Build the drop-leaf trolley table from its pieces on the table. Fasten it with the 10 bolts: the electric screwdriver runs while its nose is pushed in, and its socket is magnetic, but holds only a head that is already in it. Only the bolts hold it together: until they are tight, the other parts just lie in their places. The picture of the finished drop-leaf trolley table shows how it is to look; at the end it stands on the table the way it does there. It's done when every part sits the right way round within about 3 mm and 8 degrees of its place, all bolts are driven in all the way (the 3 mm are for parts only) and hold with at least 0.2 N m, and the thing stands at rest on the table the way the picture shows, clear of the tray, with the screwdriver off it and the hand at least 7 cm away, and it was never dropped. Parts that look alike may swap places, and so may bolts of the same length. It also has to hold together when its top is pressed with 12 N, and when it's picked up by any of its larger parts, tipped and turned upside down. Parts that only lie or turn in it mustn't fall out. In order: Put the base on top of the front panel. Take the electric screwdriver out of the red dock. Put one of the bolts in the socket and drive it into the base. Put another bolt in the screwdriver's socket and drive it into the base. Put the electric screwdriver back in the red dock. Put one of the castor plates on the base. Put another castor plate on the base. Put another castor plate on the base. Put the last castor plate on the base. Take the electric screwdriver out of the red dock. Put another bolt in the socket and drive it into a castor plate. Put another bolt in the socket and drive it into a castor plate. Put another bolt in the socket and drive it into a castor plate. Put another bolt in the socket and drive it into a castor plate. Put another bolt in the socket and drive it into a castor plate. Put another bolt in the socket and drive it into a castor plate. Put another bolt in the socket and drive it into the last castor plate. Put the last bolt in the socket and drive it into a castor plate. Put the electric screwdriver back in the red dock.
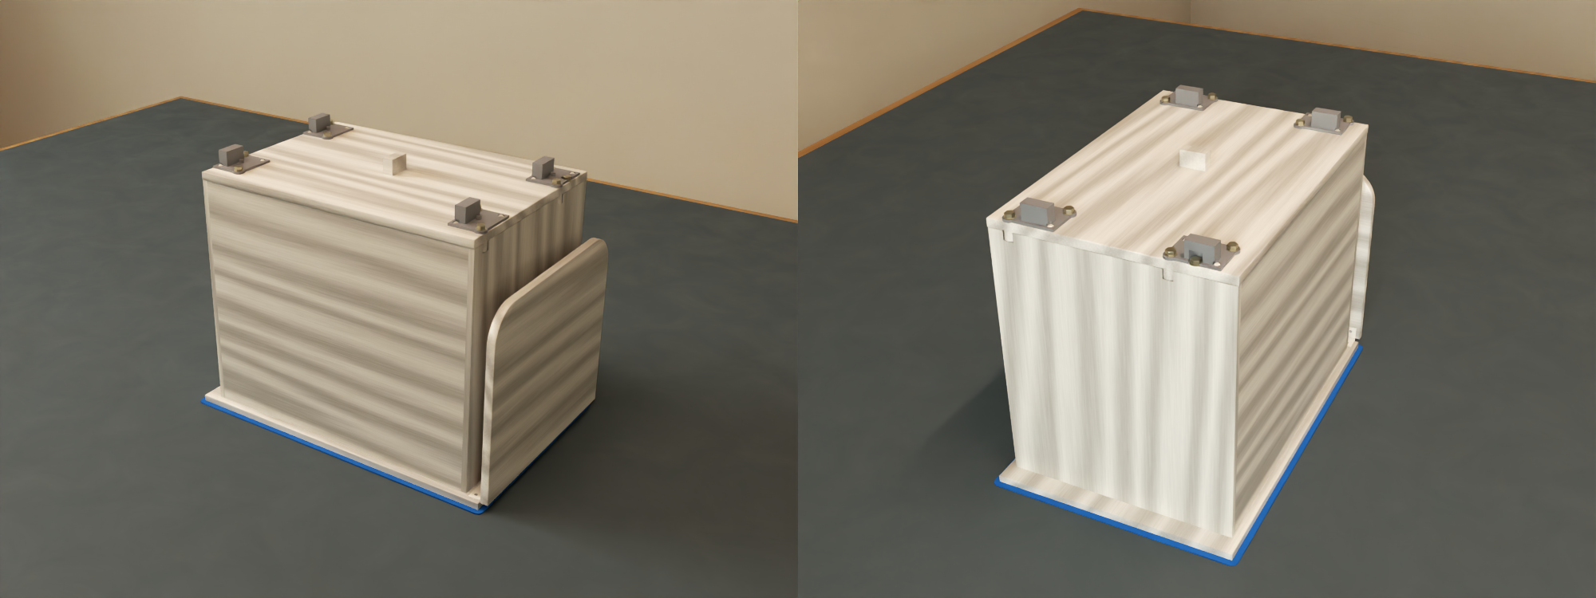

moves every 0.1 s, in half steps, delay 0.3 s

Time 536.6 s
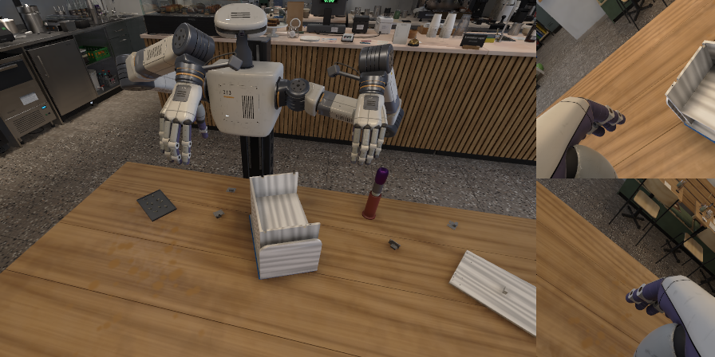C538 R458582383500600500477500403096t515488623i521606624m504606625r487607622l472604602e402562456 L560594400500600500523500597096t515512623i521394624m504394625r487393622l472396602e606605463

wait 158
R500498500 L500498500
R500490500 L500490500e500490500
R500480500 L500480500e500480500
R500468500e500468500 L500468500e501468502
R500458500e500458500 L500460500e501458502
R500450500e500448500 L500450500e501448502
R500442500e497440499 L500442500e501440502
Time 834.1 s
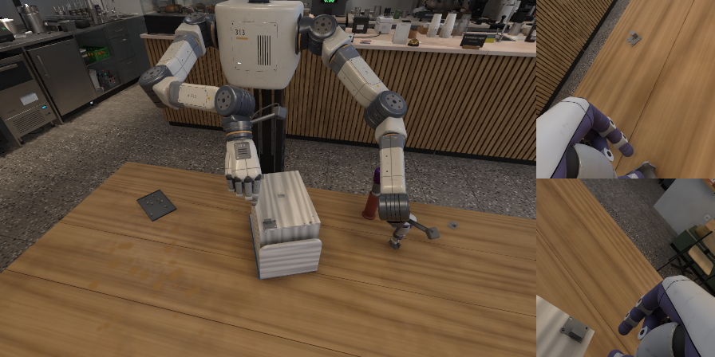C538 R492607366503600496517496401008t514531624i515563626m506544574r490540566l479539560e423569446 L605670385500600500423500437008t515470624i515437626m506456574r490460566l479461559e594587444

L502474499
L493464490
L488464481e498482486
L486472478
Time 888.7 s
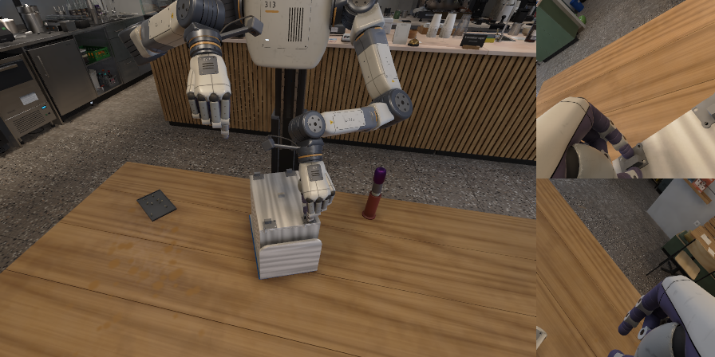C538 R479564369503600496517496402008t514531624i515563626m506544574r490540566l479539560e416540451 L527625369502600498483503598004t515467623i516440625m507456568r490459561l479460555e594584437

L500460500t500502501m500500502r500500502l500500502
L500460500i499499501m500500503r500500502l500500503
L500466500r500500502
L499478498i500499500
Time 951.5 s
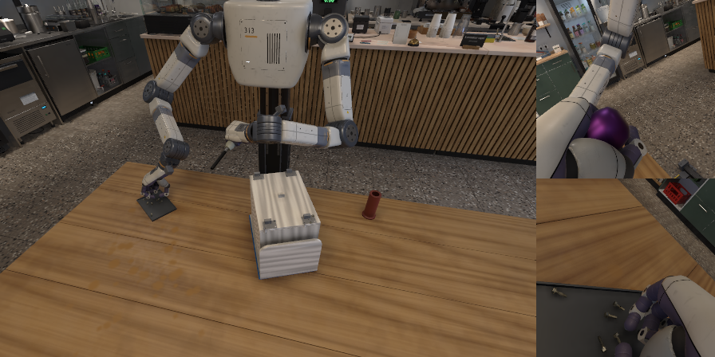C538 R394676440500600491401498483005t517533606i518562608m506543574r491540566l479539559e387604522 L477620450488587547582535455000t536435603i520465573m506466571r491469564l479469562e565615455

Lt497490493
hold
R501502502
R500508500
R500512500
R500510500
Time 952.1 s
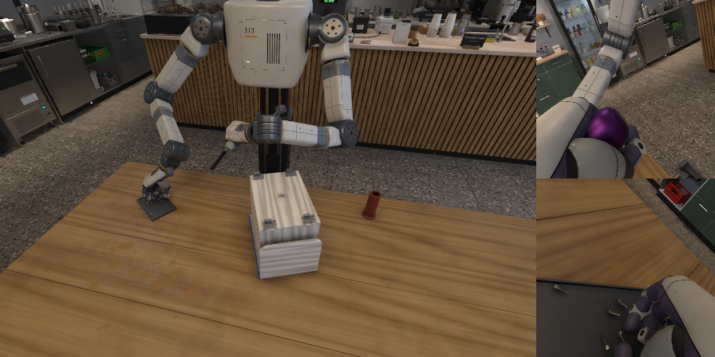C538 R394677440500600491402499483005t517533606i518562608m506543574r491540566l479539559e388605522 L477620450488587547582535455000t536435602i520465573m506466571r491469564l479469562e565615455

R500508500
Rt500499501
R500506500 L499500498l500491487
R500504500i500499501 L499500498
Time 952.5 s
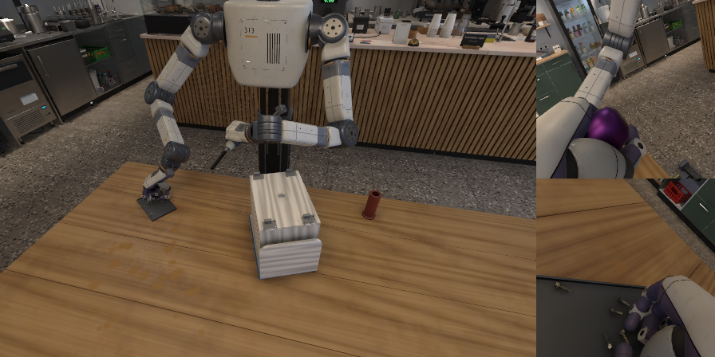C538 R394678439500600491401499483005t517533605i518562607m506543574r491540566l479539559e388605522 L477620450488587547582536455000t536435602i520465573m506466571r491469564l479469562e565615455

hold
R501504502
Rt501502500i500499500 Lt498491494
Rt501504499i501496499m500500498r500500498l500500499
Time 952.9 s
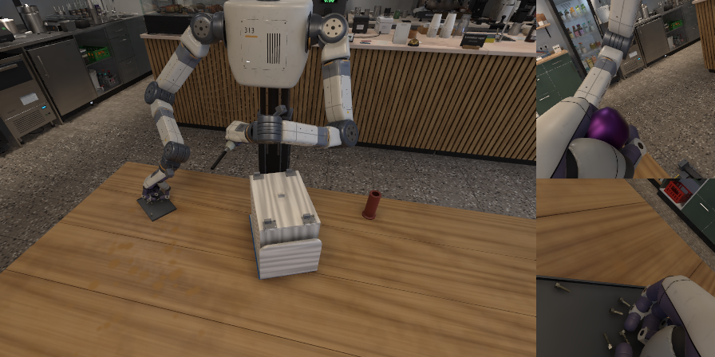C538 R394678439500600491401499483005t517532606i518561608m506543574r491540566l479539559e388605522 L477620450488587547582536455000t536435602i520465573m506466571r491469564l479469562e565615455

Rt501507497i501494497m500500497r500500497l501500497
Rm500500497
Rt500505498i500496498m500500497r500500497
Ri500498500m500500497r499500497l500500497
R498504501m500500497
Rt500502500i500498500m500500497r500500497 Lt497491495
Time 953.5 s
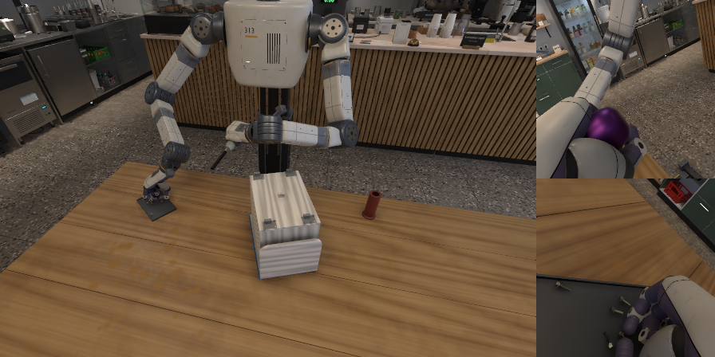C538 R394678439500600491402499483000t518538604i519556605m506543571r491540563l479539557e388605522 L477620450488587547582536455000t537435602i520465573m506466571r491469564l479469562e565615455

Rt500503500m500500497r500501497l500501498
Rt500502501i500498500m500500497l500501498
Rt500503500m500500497r500501498 Lm501489485
Ri501497500m500501498r500501498l500501499
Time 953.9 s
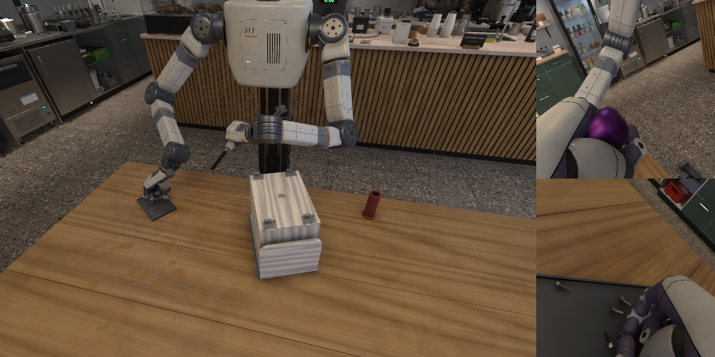C538 R394678439500600491401499483000t518540604i519555606m506543567r490540560l479539554e388605522 L477620450488587547582536455000t537435602i520465573m506466571r491469564l479469562e565615455

Rt500503499i501497499l500501499
R500506500i501496498m500501499r500501499
Rt500504498i500496498m500501499r499501499l500501499
R500504500
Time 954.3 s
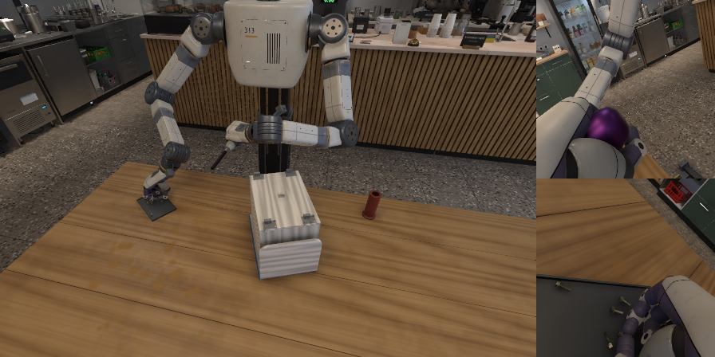C538 R394678439500600491401499483000t518541605i519554607m506544564r490541557l478540552e388605522 L477620450488587547582536455000t537435603i520465573m505466571r491469564l479469562e565615455

Rr500501499
Rt500502500i500498499r500501500
Rm500500502r500500502l501499501
Rm500499503l501499502
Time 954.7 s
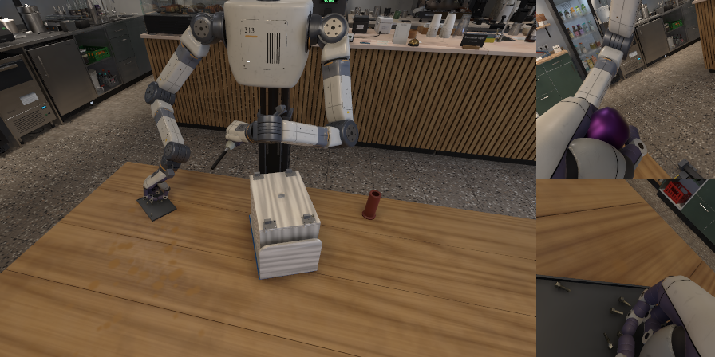C538 R394678439500600491401499483000t518541604i519554606m506545563r490542556l478542551e388605522 L477620450488587547582536455000t537435603i520465573m505466571r491469564l479469562e565615455

Rm500499503r500499502 Lr498490492
Rm500500503r500499502l500500502 Lt497491494
R501500502m500500503r500499502l500500502
R501496502r500499502
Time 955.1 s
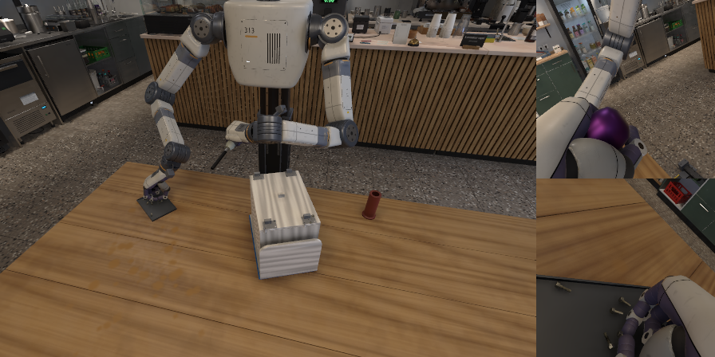C538 R394678439500600491401498483000t518541605i519554607m506544565r490542558l479541552e388605522 L477620450488587547582536455000t537435603i520465573m505466571r491469564l479469562e565615455

R498490501m500500502r500500502l501499502
R498486501
R500484500t501503499i501497499
R500486500i501496498
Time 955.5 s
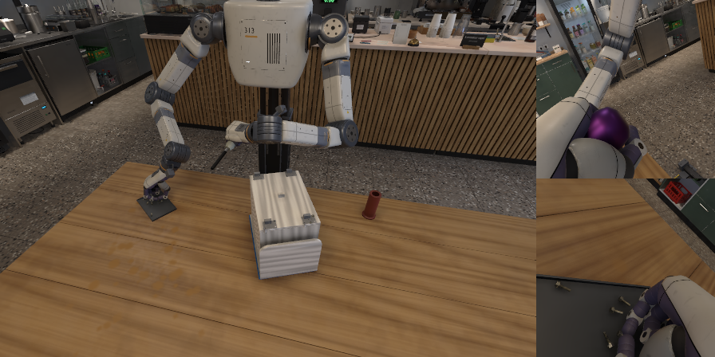C538 R394678439500600491402499483000t518541605i519554607m506544568r490541560l478541554e388605522 L477620450488587547582536455000t536435602i520465573m505466571r490469564l479469562e565615455

Rt501504498i501495498r500500499l500500499 Lr499490491
R500496500t501505497i501495497m500500499
Ri501494497l500501499
Rt501506497m500500498r500500499l500501499
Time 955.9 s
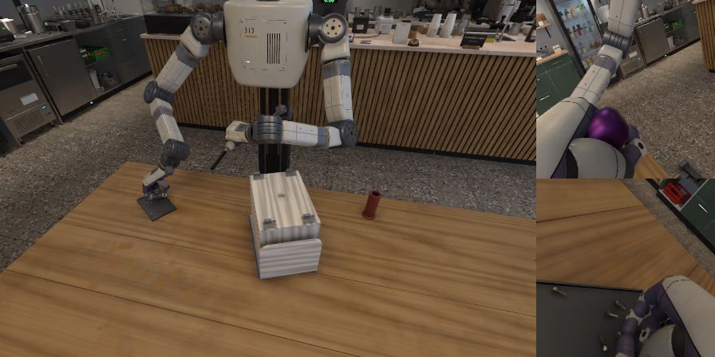C538 R394675440500600491402498483000t518541605i519554607m506544569r490541561l479540556e387604522 L477620450488587547582536455000t536435602i520465573m505466571r491469564l479469562e565615455

Rt501507496i501493496r500501499
Rt501508496m500500498r500501498l500500499
R500492500t501509495i501492495
R500478500i501491495l500500499
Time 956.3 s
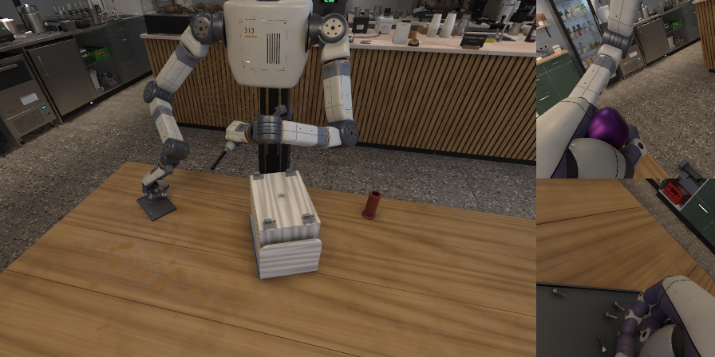C538 R394675439500600491402499483000t518541606i520554607m506544567r490541560l478541554e387604522 L477620450488587547582536455000t536435602i520465573m505466571r491469564l479469562e565615455

R500468500500496500500t501510494m500500499r500500499l500501499
R502464499499490498500i502490494m500501499r500500498l500501499 Lm502489485
R504466498501482497500t501511493m500501498r500501498l500501499 Ll500491486
R508470494500474496500i502489493l501500499 Lr499489492
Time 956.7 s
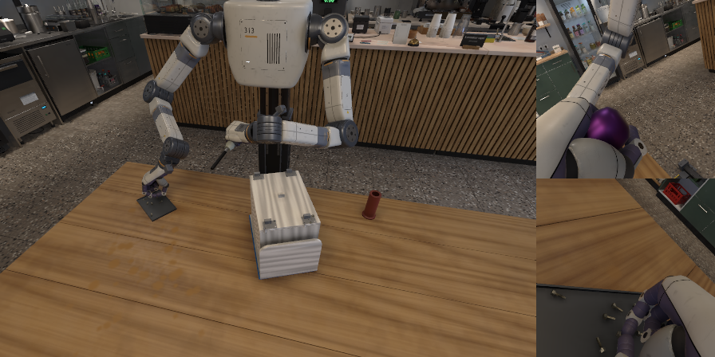C538 R394672439500600491402499483000t518541606i519553607m507544566r490542558l478541553e386603522 L477620450488587547582536455000t536435602i520465573m505466571r491469564l479469562e565615455

R513474490499470494500
R519478488499468492500m500500499l500500499
R524478485499468494500 Ll500491487
R527480482499468494500t502512493e483478496
